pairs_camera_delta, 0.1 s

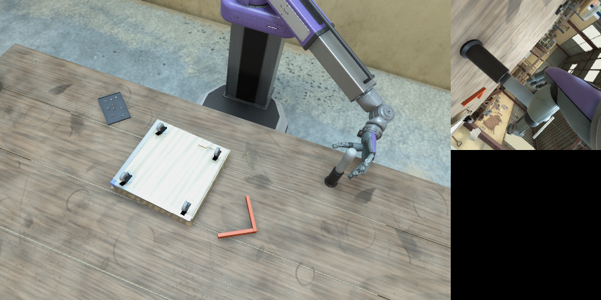R 398 37 1131, -95 28 -17, 32 88 -36, 93, tips 15 -10 122, 21 103 119, 4 105 123, -13 105 119, -28 101 98. Base. Camera 1107, 5 -53 -85

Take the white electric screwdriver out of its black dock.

position x=-28 y=+7 z=-7 rotation rx=+0.0 ry=-0.1 rz=+0.0 thumb thumb_x=+0 thumb_y=+0 thumb_z=+0 index index_x=+0 index_y=+0 index_z=+0 middle middle_x=+0 middle_y=+0 middle_z=+0 ring ring_x=+0 ring_y=-1 ring_z=+1 little little_x=+0 little_y=+0 little_z=+0 | base forward=+0 left=+0 turn_left=+0.0
